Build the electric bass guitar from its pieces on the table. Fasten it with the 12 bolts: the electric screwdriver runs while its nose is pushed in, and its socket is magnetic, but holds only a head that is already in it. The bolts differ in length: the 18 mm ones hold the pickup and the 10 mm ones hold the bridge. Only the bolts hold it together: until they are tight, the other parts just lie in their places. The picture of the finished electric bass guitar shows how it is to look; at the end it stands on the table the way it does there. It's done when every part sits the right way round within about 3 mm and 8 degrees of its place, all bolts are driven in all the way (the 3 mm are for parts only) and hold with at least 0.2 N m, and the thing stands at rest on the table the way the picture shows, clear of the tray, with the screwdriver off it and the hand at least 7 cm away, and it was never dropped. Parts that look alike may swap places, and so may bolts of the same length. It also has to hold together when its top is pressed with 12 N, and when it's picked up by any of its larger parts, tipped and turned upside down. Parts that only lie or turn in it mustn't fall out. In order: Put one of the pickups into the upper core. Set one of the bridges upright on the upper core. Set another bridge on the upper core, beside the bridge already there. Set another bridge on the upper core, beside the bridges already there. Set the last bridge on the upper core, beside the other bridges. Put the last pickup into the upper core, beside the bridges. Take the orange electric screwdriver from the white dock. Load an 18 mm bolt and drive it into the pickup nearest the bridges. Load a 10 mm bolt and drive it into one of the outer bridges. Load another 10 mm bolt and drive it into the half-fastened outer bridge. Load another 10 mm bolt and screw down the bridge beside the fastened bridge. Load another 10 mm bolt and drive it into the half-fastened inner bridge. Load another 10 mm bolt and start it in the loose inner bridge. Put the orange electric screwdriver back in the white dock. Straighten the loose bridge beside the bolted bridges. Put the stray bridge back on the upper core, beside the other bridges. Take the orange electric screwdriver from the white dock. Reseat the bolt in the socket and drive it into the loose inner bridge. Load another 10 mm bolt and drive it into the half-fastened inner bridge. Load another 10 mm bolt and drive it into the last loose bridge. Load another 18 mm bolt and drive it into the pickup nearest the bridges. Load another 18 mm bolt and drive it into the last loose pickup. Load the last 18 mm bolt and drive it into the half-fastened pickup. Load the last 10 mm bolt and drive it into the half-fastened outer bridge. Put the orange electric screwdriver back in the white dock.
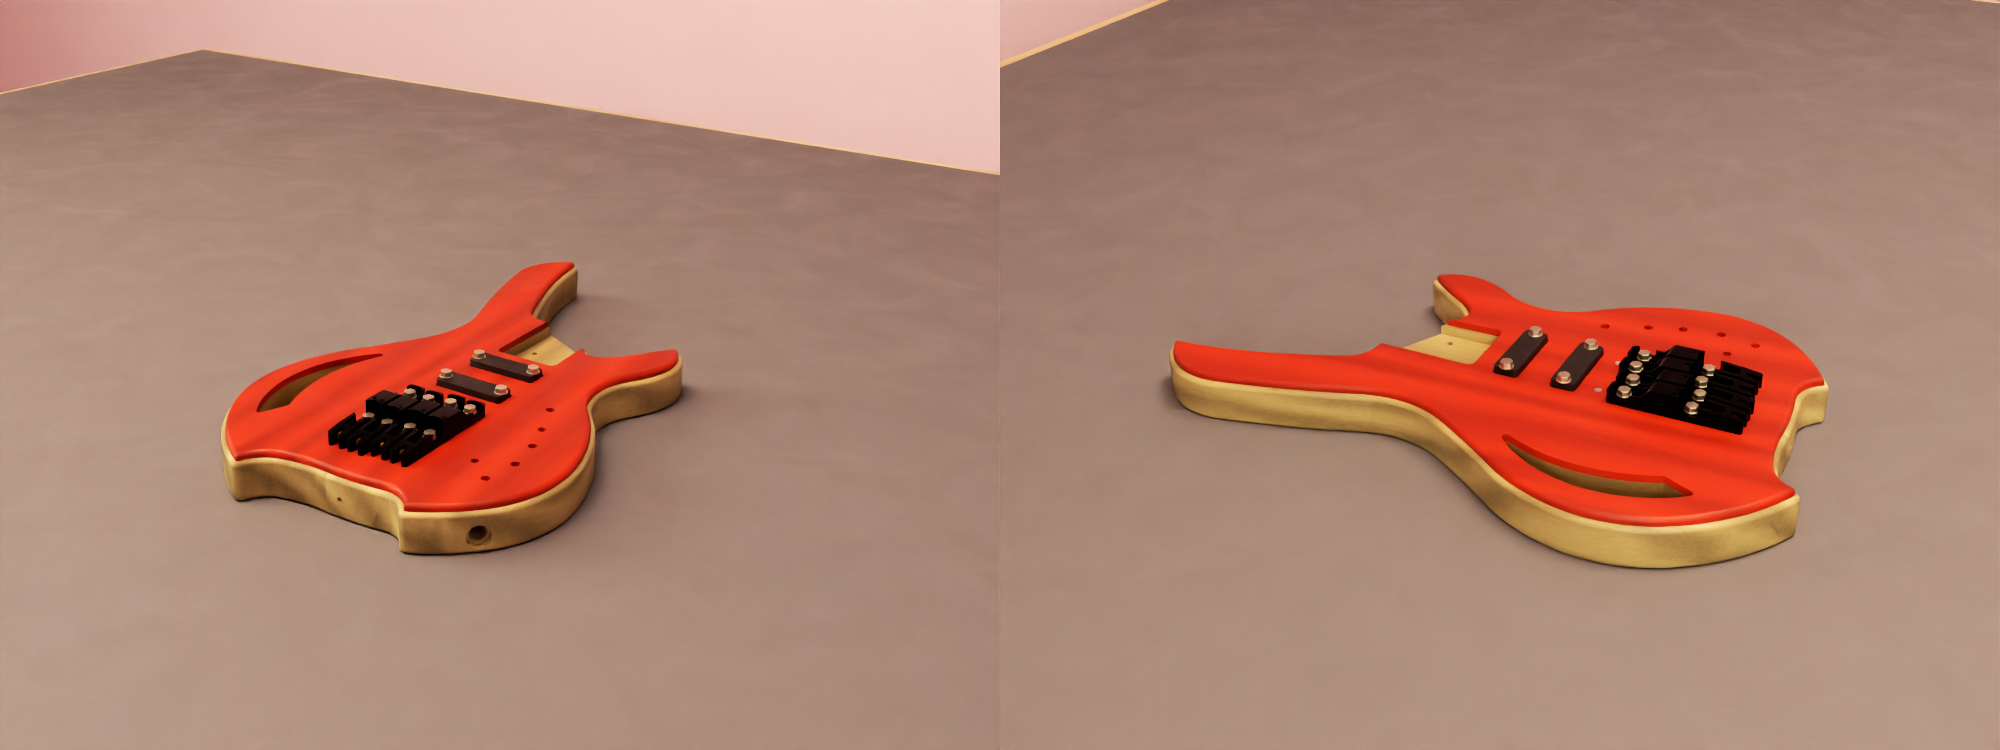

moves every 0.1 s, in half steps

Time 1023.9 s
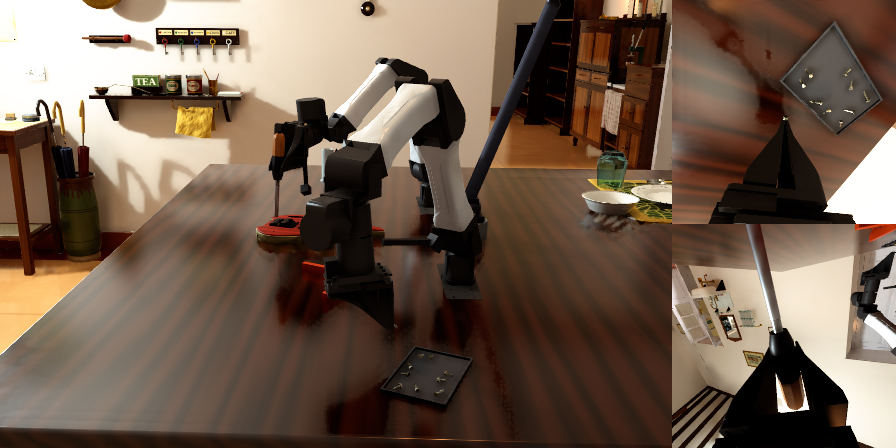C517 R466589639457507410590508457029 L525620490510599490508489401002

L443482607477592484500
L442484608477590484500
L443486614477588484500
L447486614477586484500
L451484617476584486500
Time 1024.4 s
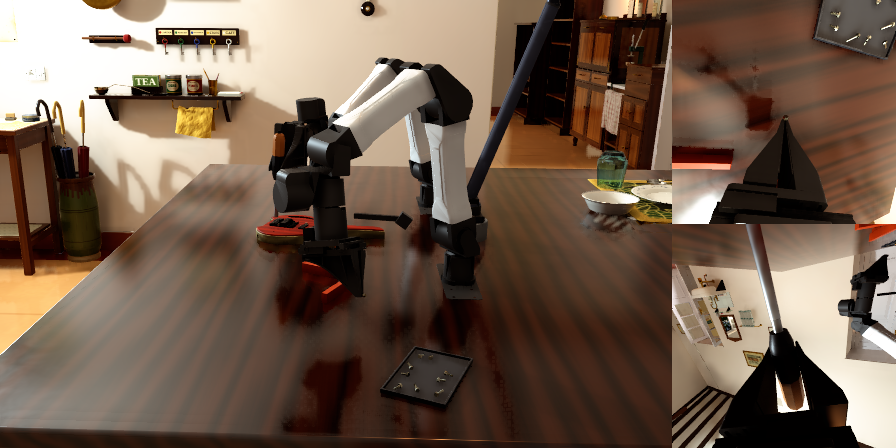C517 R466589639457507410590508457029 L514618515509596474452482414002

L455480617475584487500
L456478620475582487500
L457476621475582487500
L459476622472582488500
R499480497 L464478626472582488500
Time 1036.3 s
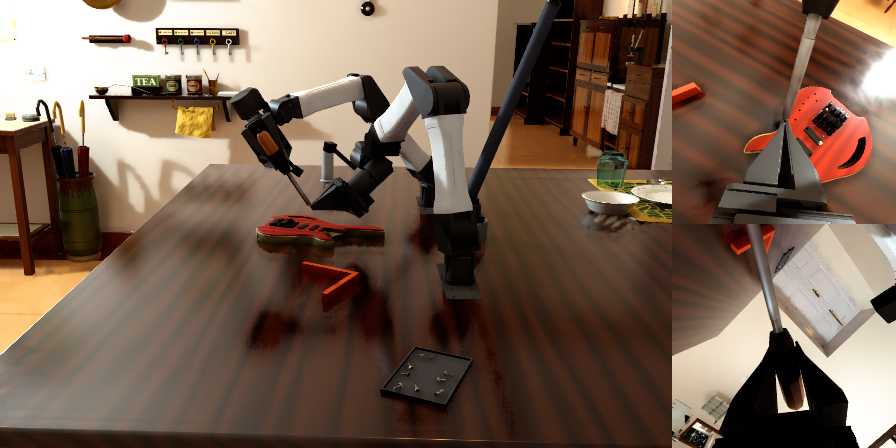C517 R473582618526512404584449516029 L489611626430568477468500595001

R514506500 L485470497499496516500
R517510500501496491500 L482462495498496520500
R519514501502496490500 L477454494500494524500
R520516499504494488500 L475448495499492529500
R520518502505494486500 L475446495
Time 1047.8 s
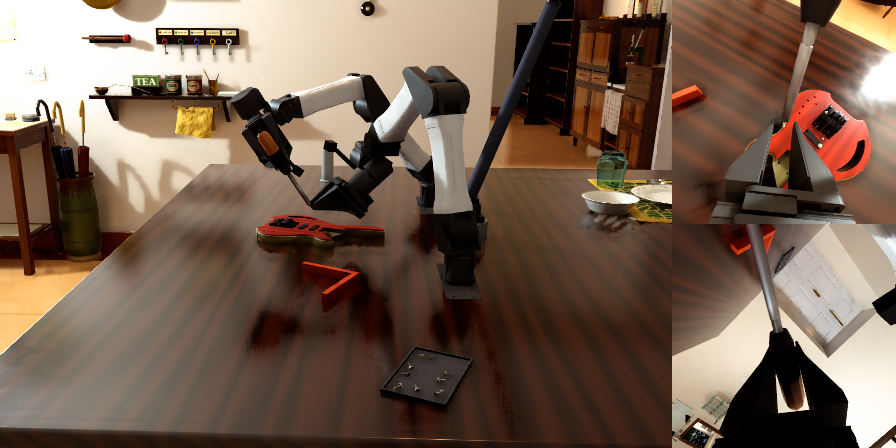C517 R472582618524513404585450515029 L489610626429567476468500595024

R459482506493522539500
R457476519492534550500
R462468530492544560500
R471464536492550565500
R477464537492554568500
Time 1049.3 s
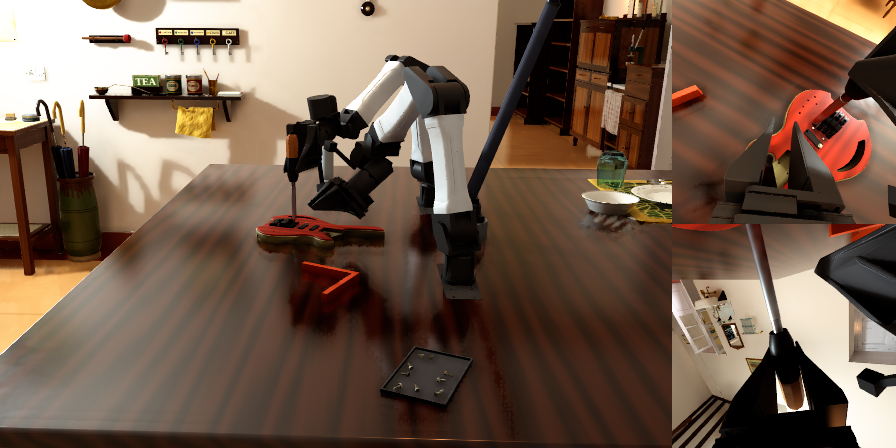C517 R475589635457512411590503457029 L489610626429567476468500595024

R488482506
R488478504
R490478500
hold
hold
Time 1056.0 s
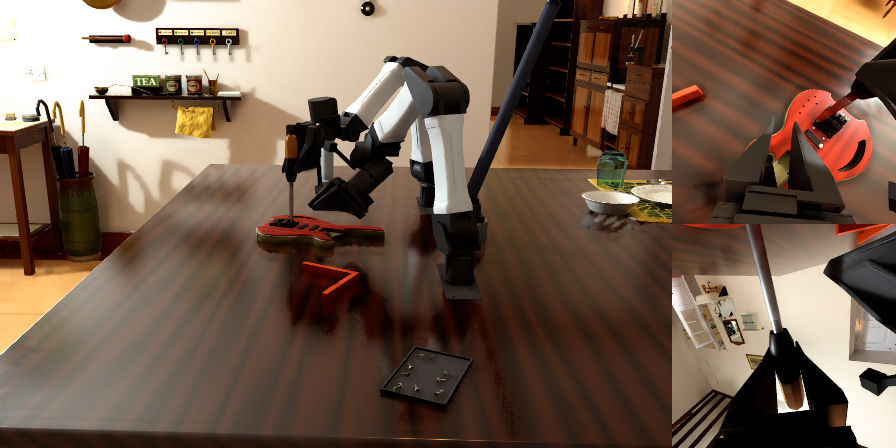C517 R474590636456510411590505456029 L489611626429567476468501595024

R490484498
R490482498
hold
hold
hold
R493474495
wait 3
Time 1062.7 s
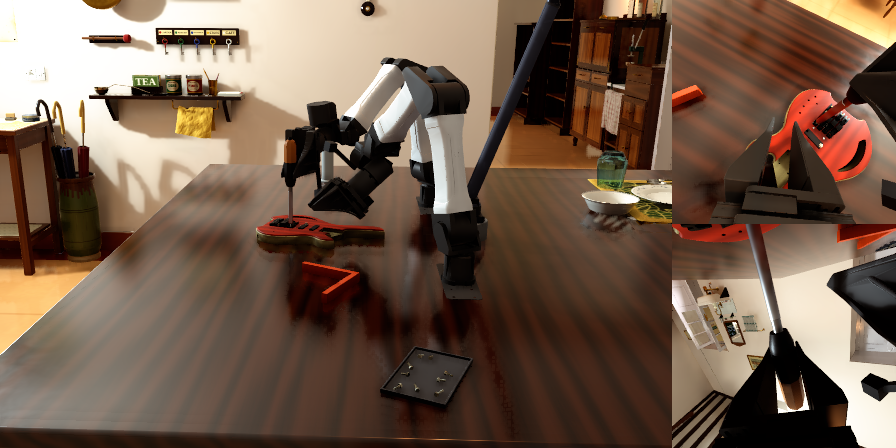C517 R474593637455510411590504456029 L489611626429567476468501595024

R496484495
R496482495
hold
hold
hold
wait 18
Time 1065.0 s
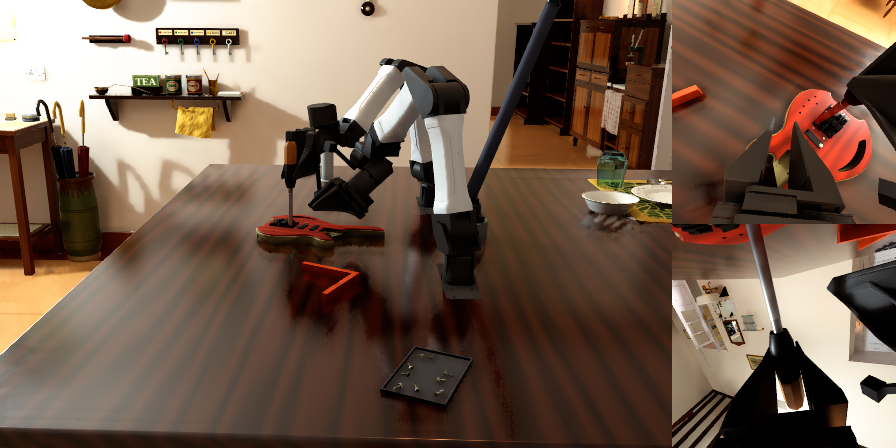C517 R474594637456510411590505456029 L489611625429567476468501595024

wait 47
R495482497
R497490498495500507500
R498502499499500502500
R502520501502502497500
R505540503505502489500
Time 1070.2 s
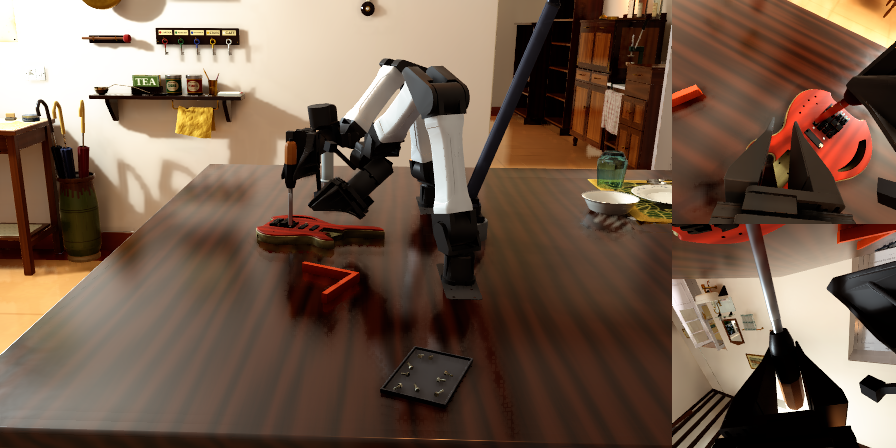C517 R474594636456509411590505456029 L489611625429567476468501595024

R510558507510502482500
R512572508512502476500
R515576510513502475500
R515576510515502474500
hold
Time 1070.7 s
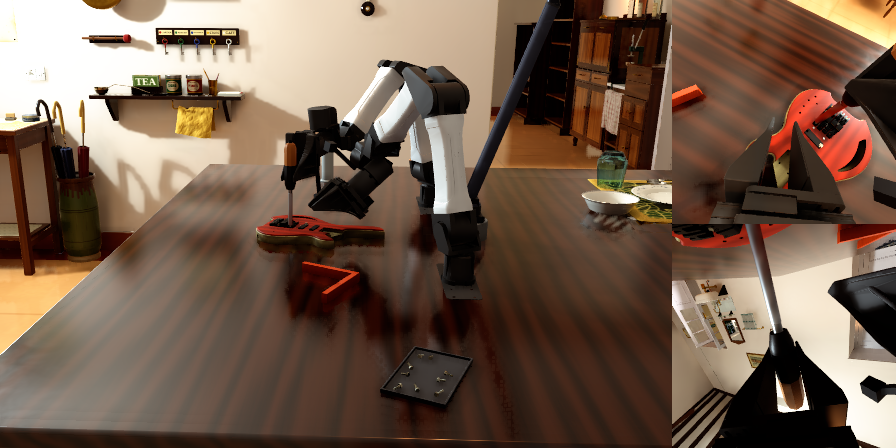C517 R474596636456509411590503456029 L489611625429567476468501595024

hold
R515572510
R515570510
hold
R516570511
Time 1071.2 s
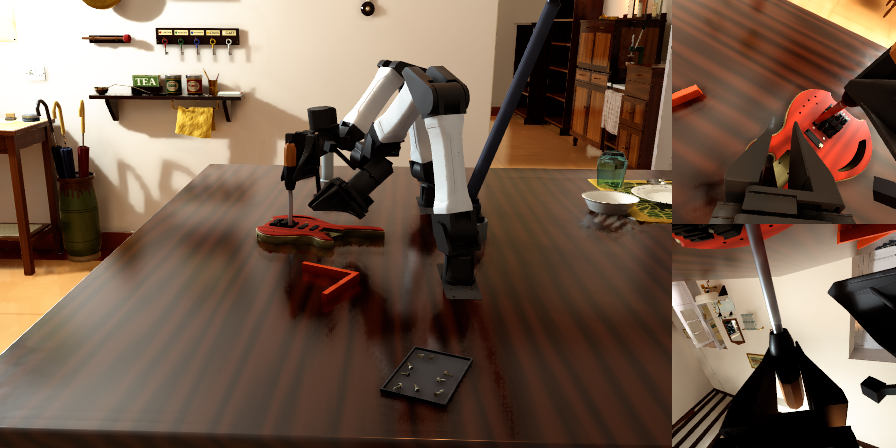C517 R474596636456509411590503456029 L489611625429567476468501595024

hold
hold
R516570511
hold
R515570513
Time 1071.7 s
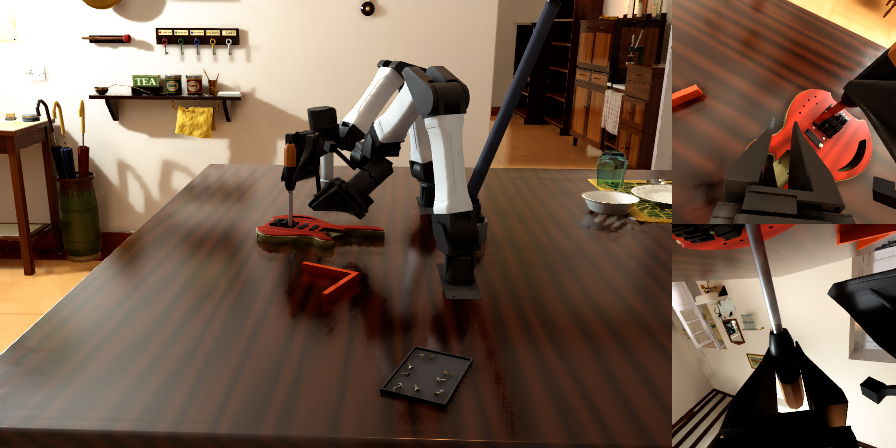C517 R474596636456510411590503456029 L489611625429567476468501595024

hold
R515570513
hold
R518570513
hold
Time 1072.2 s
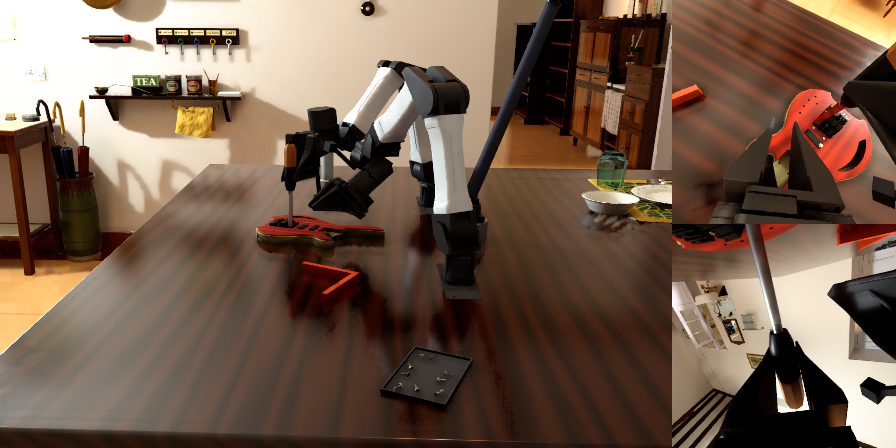C517 R474596636456509411590503456029 L489611625429567476468501595024

hold
hold
hold
hold
hold
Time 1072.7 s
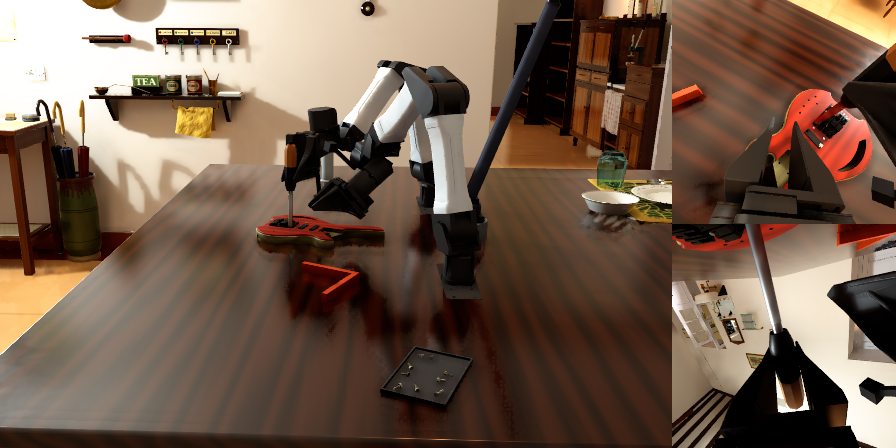C517 R474596636456509411590504456029 L489611625429567476468501595024

hold
hold
hold
hold
hold
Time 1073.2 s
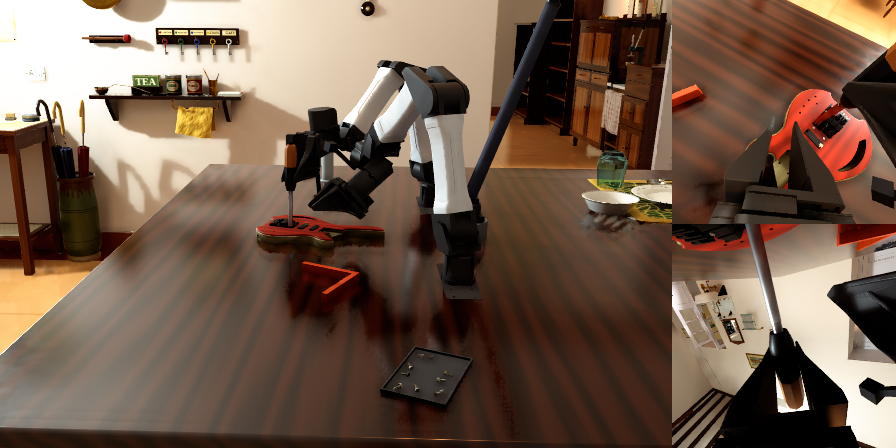C517 R474596636456509411590504456029 L489611625429567476468501595024

hold
hold
hold
hold
hold
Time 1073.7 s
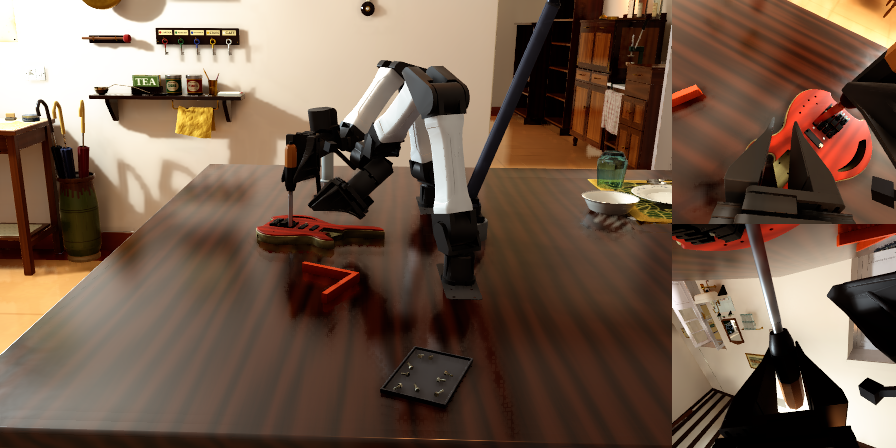C517 R474596636456509410590504457029 L489611625429567476468501595024

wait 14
R514568512
R515566510
R513566509
R513566509
R515570510
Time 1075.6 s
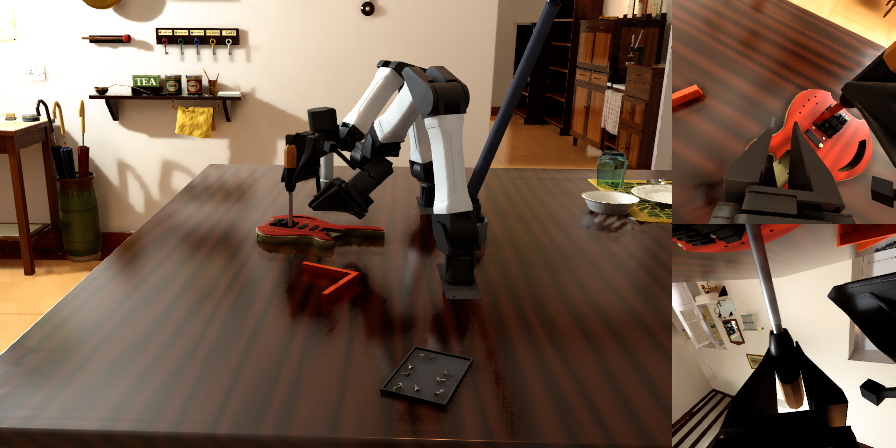C517 R474597636456510411590504456029 L489611625429567476468501595024

R518572513
hold
hold
R516572511515502474500
hold
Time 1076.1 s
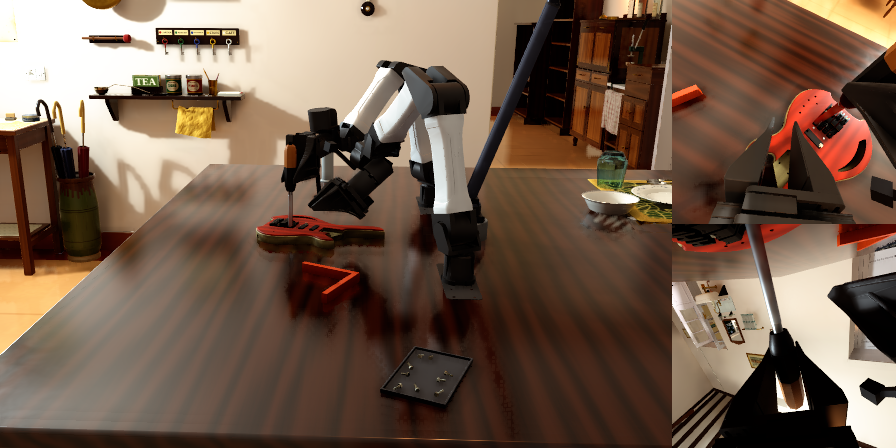C517 R474597636456509411590504456029 L489611625429567476468501595024

R514564512514502476500
R512552511514502480500
R507530507510502485500
R502508504507502493500
R499496502504502498500
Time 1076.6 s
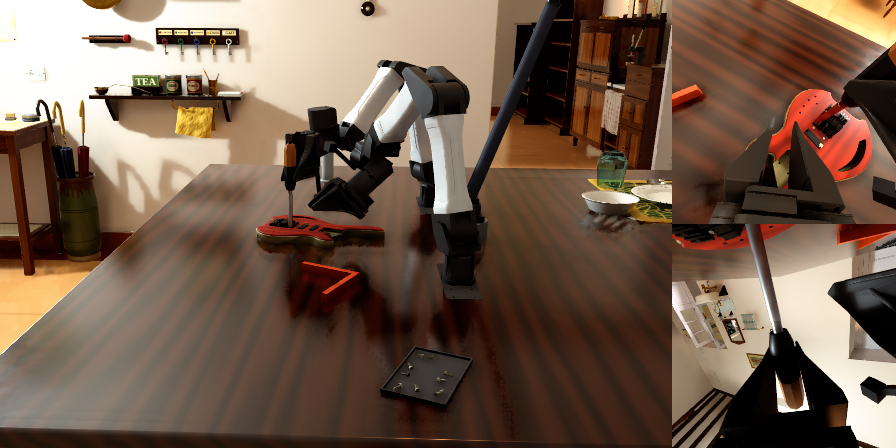C517 R474595636456509411590504456029 L489611625429567476468501595024

R497490501502502501500
R497490501
R497492501501500503500
hold
hold
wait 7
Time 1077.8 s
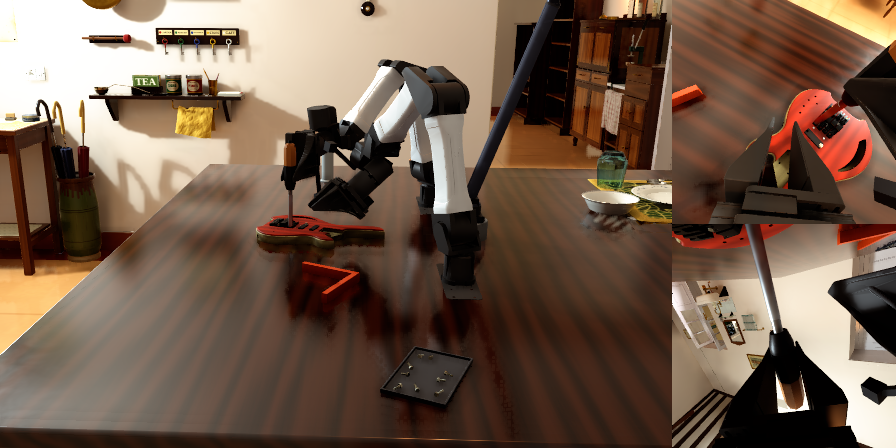C517 R474595636456509411590504456029 L489611626429567476468501595024

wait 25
R498498499
R500506500500500500500
R502518501501500496500
R503532502504502491500
R508548506506502487500
R510560510510502482500
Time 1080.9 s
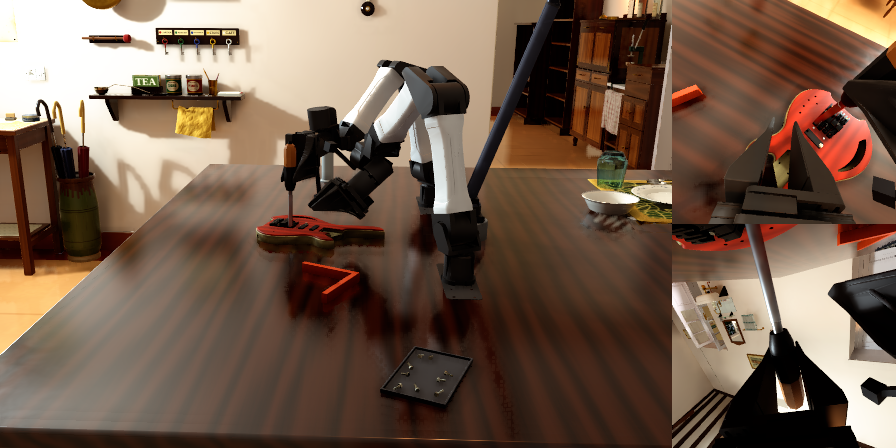C517 R474596636456509411590504456029 L489611626430567476468501595024

R514568512512502479500
R514572512514502476500
R515574513515502474500
hold
hold
R515572510
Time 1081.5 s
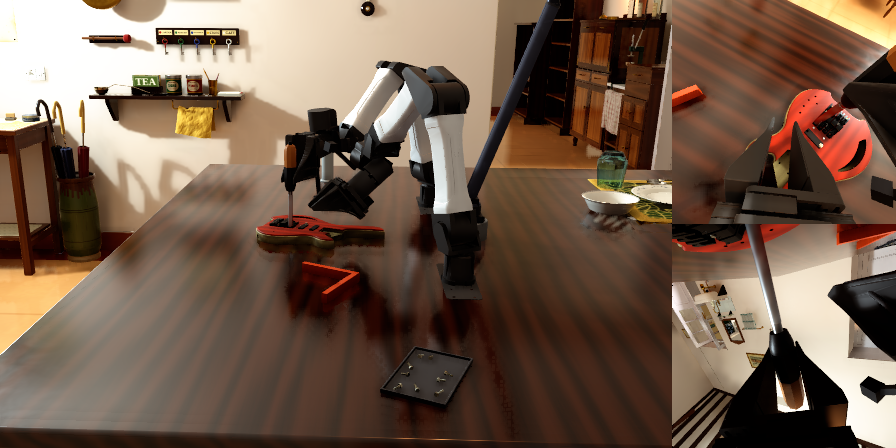C517 R474597637457509410590503457029 L489611625430567476468501595024

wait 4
R513564509516502477500
R512554508514502480500
R508534506512502486500
R503512502507502493500
R500498500504502498500
R496490499502502501500
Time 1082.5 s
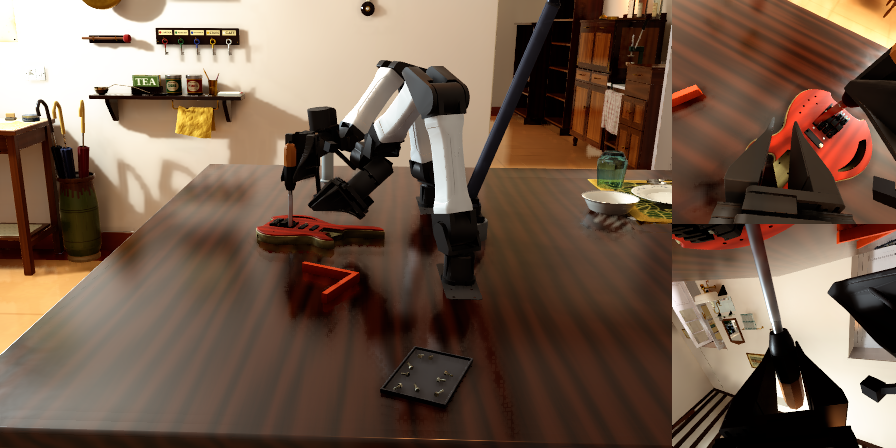C517 R474595636456508410590503456029 L489611625430567476468501595024

R494490498501502503500
hold
hold
hold
hold
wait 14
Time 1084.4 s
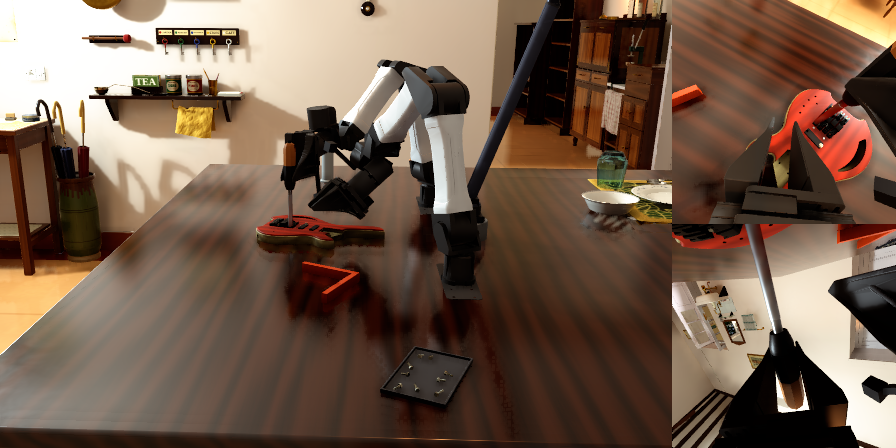C517 R474595636456509411590503456029 L489611626430567476468501595024

hold
hold
hold
hold
hold
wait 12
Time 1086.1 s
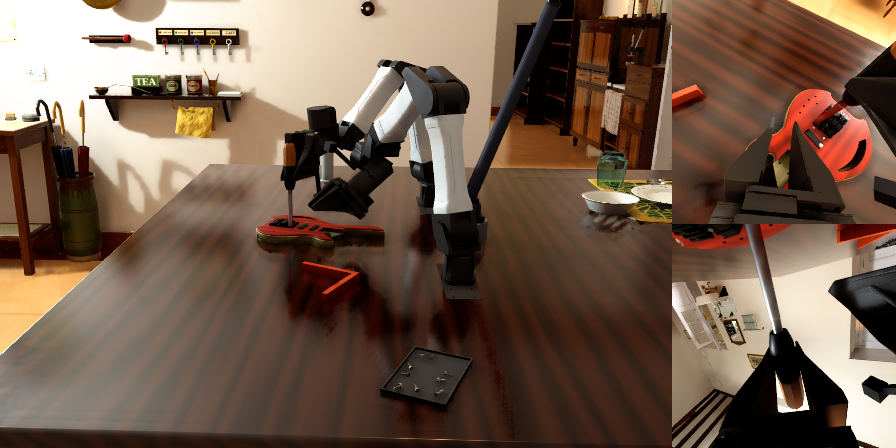C517 R474595636456509411590503456029 L489611626430567476468501595024

hold
hold
hold
hold
hold
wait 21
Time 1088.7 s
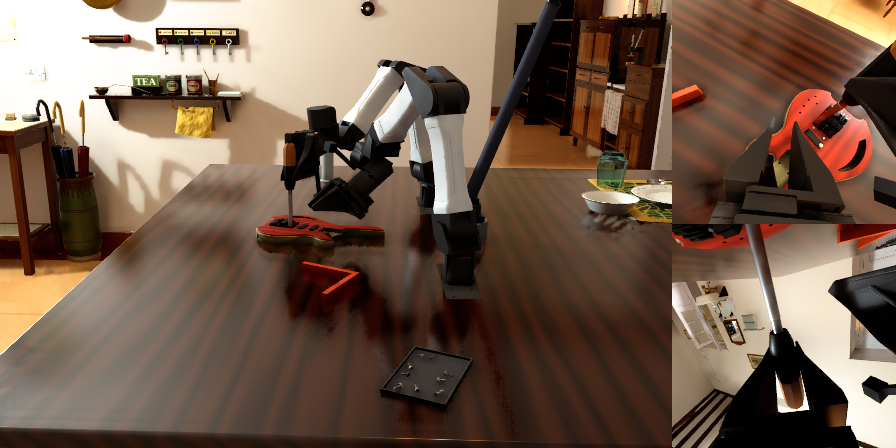C517 R474595636456509411590503456029 L489611626430567476468501595024

hold
hold
hold
hold
hold
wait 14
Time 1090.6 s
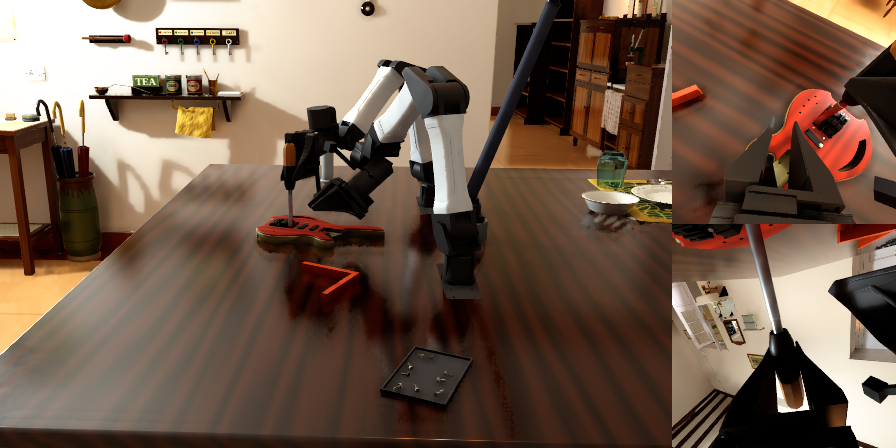C517 R474595636456509411590503456029 L489611626430567476468501595024

hold
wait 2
L500500500500500500486
R497492498499500504500 L504500488508490498500
R497486498500500507500 L507498469518474498500
R495476497496500512500 L514498441532452500500
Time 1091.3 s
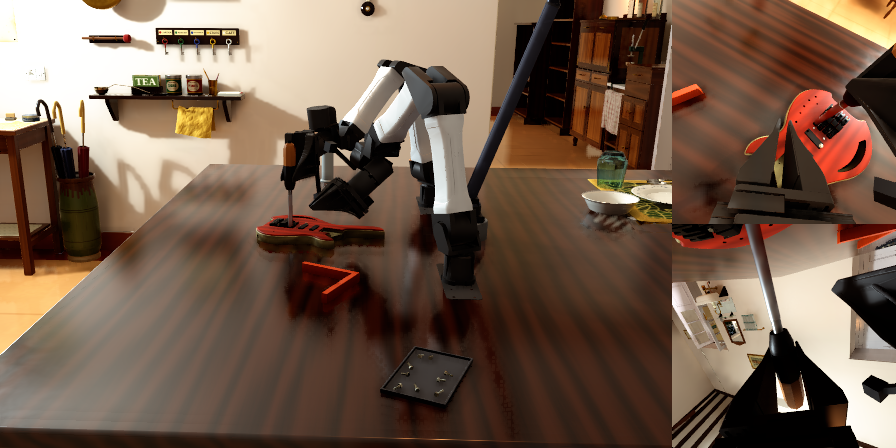C517 R474595636456509411590503456029 L489611625430567475466499594010

R492462494494500515500 L522496413545428502500
R492454494492500519500 L529496391554412503500
R490448493492498522500 L534498380559400507500
R492448494492496522500 L538500375560394508500
R493450495494494520500 L541504375558392511500
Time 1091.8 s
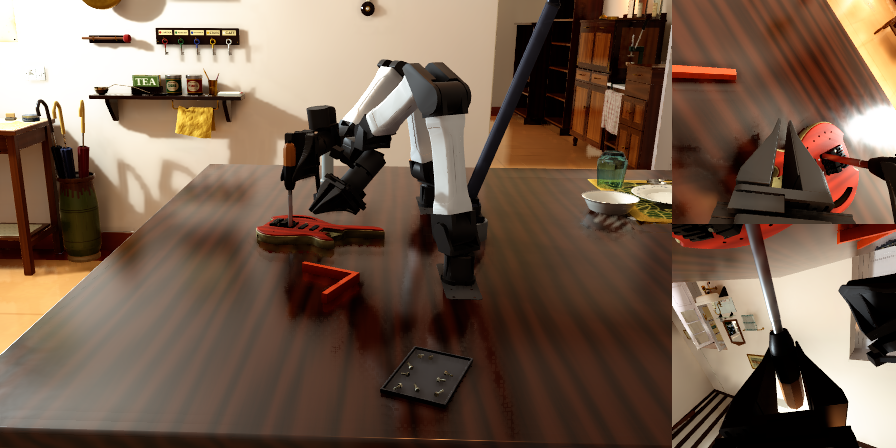C517 R474594636456509410590504456029 L490609608441573465429474565010

R495450497495492518500 L543506379557392513500
R498448496493488517500 L545506383556392514500
R498446496 L546508384554394518500
R498454496 L547510387551394518500
R498462496 L546512391550394520500
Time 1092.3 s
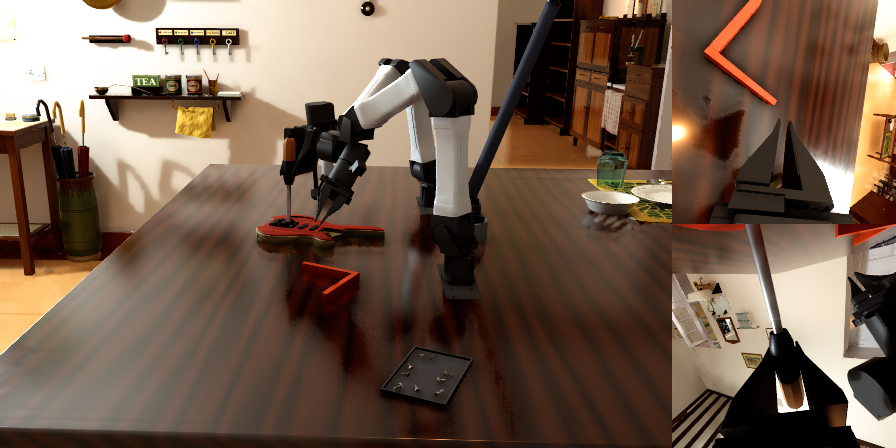C517 R473591636459507409591506460029 L495608585458580458411454500010

L544512394547394520500
L545512397546394522500
L545512400543394522500
L546512403541394526500
L543512406539392527500
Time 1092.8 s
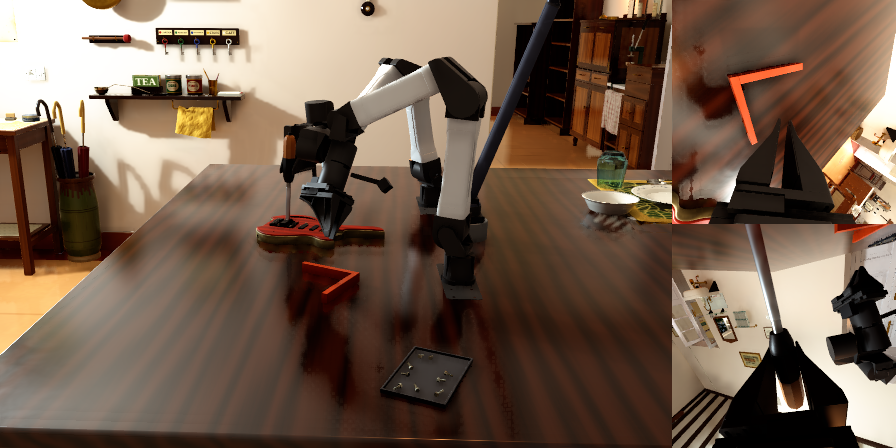C517 R473590636460506408592506461029 L502609562474586457440451437010

L541510406536392529500
L535508407534392531500
L534510409533392530500
L532514408531392529500
L530514411528392529500
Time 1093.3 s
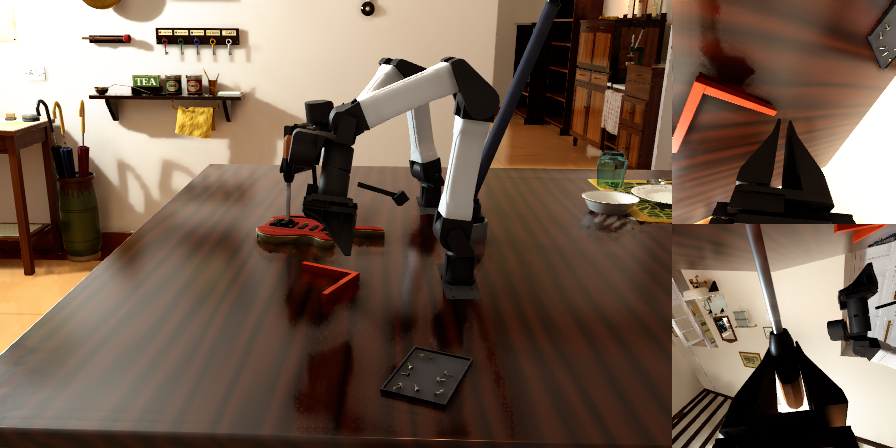C517 R473590636460506408592506461029 L510610542489591460503460409010

L530514411525392527500
L533510413525392527500
L533508413523390526500
L536506416522388528500
L539506420522388525500
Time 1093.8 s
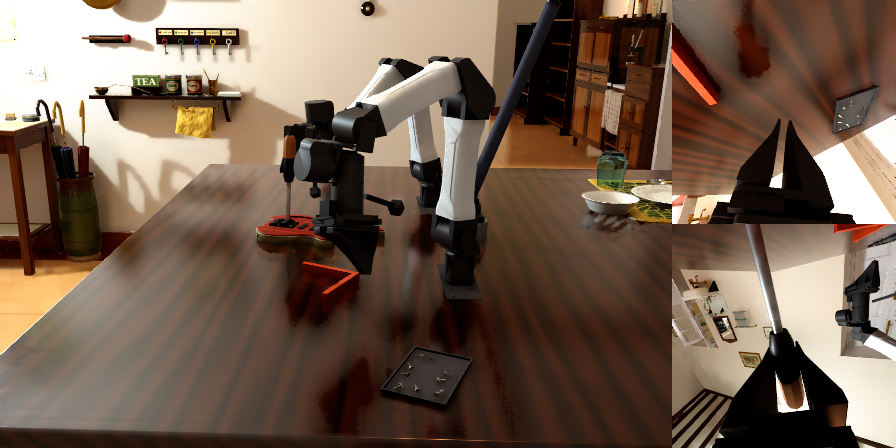C517 R473590636460506408592506461029 L518612522500595467566476429010

L541506419522386525500
L540508418522386525500
L541510416520384524500
L540510418521382522500
L540512418521382522500
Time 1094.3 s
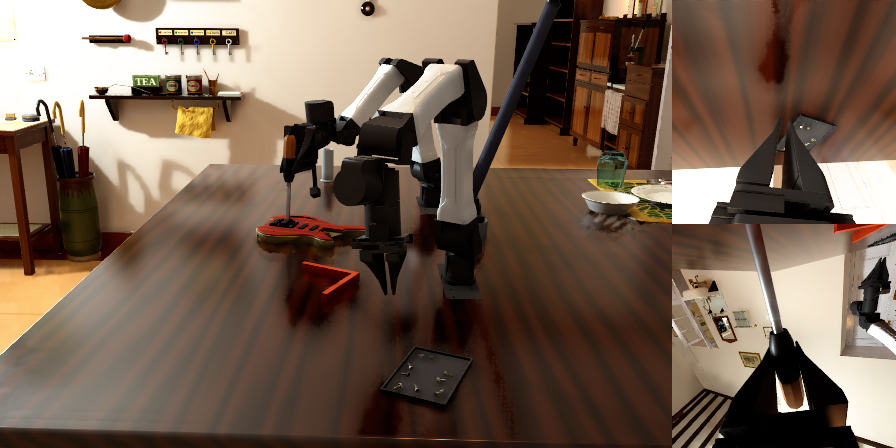C517 R473590636460506408592506461029 L527613503505598479599492487010

L541512419521382522500
L543514418521382522500
L543514418520380521500
L542516415520380521500
L542518415521380519500
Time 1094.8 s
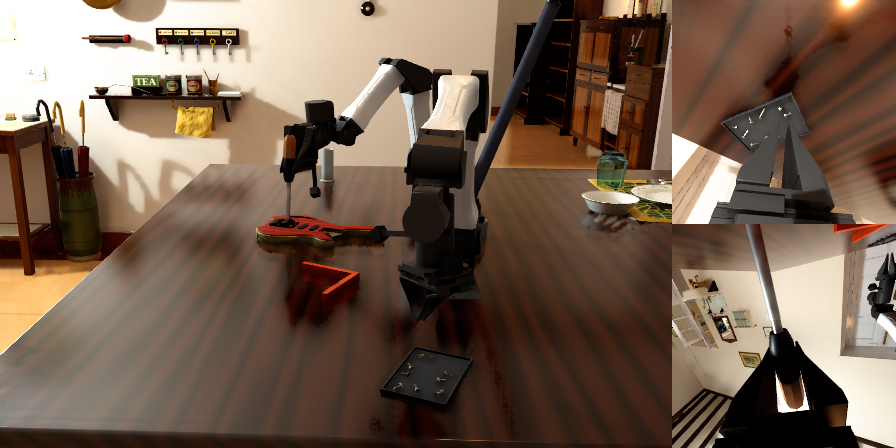C517 R473590636460506408592506461029 L536615487504599491588501548010

L544520416519388518500
L543524420516398516500
L539530437513418514500
L528536456509442508500
L515534474
